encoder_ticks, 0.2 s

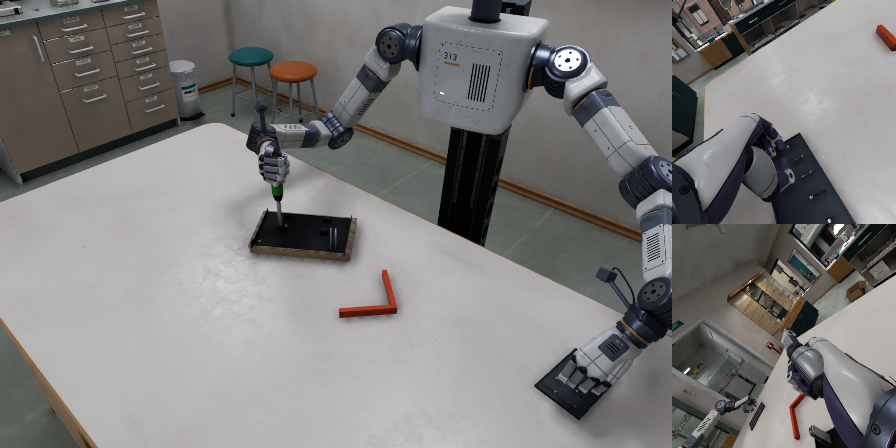R joints 6 31 13 98 111 -60 21, 531 -260 247, 3 100 2, 100 -3 3, 0, tips 54 100 78, 22 34 62, 6 31 67, -11 34 72, -28 43 76. L joints 49 49 -45 49 98 -60 -41, 633 440 38, -10 -22 -97, -91 41 0, 1, tips 17 -35 107, 19 -58 108, 7 -43 74, -10 -40 66, -21 -39 59. Torso joints 681. Base. Camera 1403 373 856, -69 -41 -59, -51 86 0
2113,2396,2197,3165,3310,1368,2282,0,54,100,78,22,34,62,6,31,67,-11,34,72,-28,43,76,2605,2605,1540,2601,3161,1368,1585,1,17,-35,107,19,-58,108,7,-43,74,-10,-40,66,-21,-39,59,681,0,0,2048

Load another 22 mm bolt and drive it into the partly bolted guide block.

2109,2387,2198,3154,3314,1364,2270,0,54,100,78,21,35,61,6,33,62,-11,35,69,-29,43,75,2607,2603,1539,2599,3160,1367,1585,1,18,-35,107,19,-59,108,7,-44,74,-10,-40,66,-21,-39,59,680,0,0,2048
